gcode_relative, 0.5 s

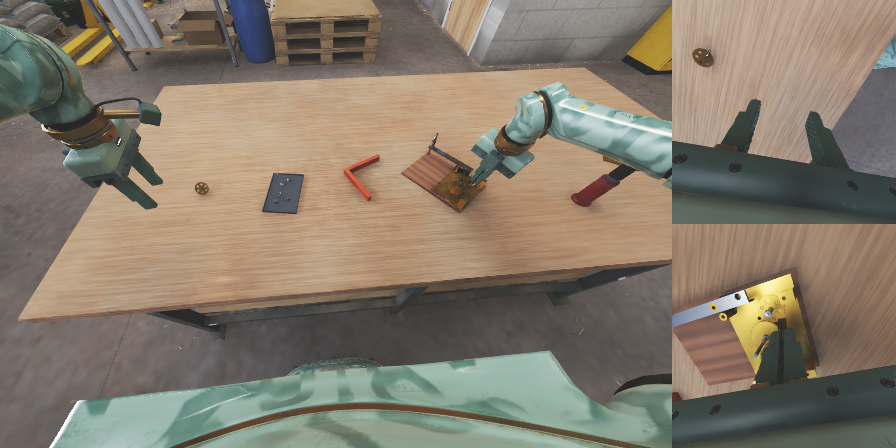R 570 -429 65, 14 -2 -99, -84 -54 -11, 3. L 489 322 183, 0 -1 -100, -99 -15 0, 51. Base. Camera 173 -6 511, 54 -5 -84, -9 -100 0

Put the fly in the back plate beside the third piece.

T1 G91 G1 X0.8 Y-0.6 Z-9.4 A-0.1 B-0.2 C0.4 S0.2
